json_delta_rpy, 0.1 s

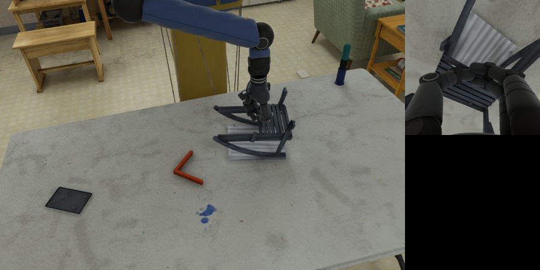R 717 67 146, -1 2 -100, -97 -24 1, 0, tips 0 -6 157, 15 4 159, -15 6 160. Base. Camera 1747 -315 1038, -74 11 -66, 21 98 -7

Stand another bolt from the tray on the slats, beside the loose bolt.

{"arm": {"position": {"x": -2.5, "y": 21.8, "z": -0.1}, "rotation": {"roll": -0.2, "pitch": -0.2, "yaw": 1.7}}}
